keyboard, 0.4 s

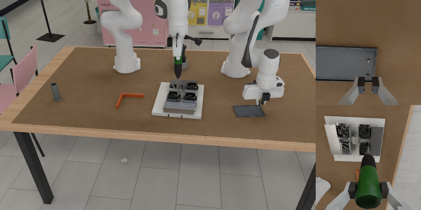R 81 618 1265, 2 100 0, -14 0 -99, 37. L 511 887 1228, 0 100 0, 100 0 7, 11. Camera 939, -2 59 81, 100 3 0

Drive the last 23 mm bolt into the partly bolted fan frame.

R> x37 L> d1 f3
